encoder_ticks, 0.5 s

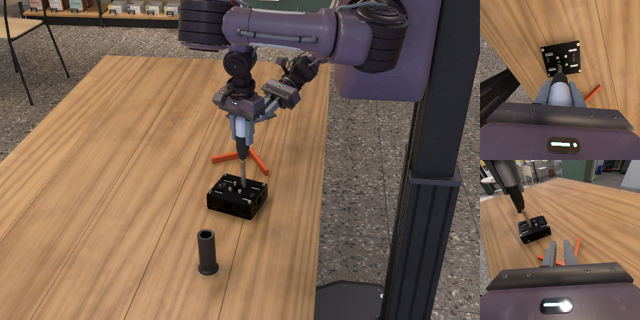R joints 48 88 -118 117 25 20 -134, 342 -222 142, 56 72 -42, 79 -61 0, 14. L joints 99 13 -111 112 -69 1 67, 355 5 198, 0 -1 -100, 86 -51 1, 35. Torso joints 805. Base. Camera 144 1197 896, 15 -83 -53, -99 -16 -3
2592,3046,711,3380,2329,2272,527,14,3171,2201,783,3324,1268,2055,2809,35,805,0,0,2048

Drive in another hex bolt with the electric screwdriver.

2592,3047,711,3381,2328,2273,527,14,3168,2200,778,3324,1266,2051,2810,0,805,0,0,2048
